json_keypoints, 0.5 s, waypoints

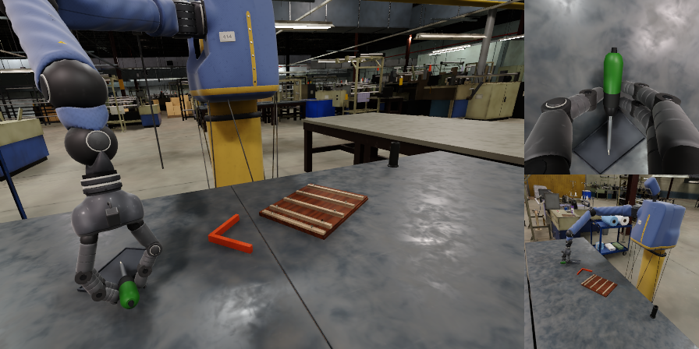R 900 -437 49, 22 4 -98, 28 -96 2, 23, tips 0 -23 176, 15 22 177, -15 23 177. Base. Camera 1343 -292 374, -91 27 -31, 30 95 -6
{"arm": {"points": [874.1, -442.0, 165.6, 894.1, -416.7, 48.0, 906.2, -457.9, 49.0], "thumb": [0.0, -22.9, 176.2], "index": [15.2, 22.3, 177.5], "middle": [-15.2, 22.7, 177.4]}, "base": [0.0, 0.0, 0.000]}

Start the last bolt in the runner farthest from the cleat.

{"arm": {"points": [856.5, -459.4, 165.6, 879.9, -443.0, 48.2, 885.6, -470.3, 48.9], "thumb": [0.0, 1.9, 165.3], "index": [15.2, 3.0, 170.3], "middle": [-15.2, 4.5, 171.1]}}
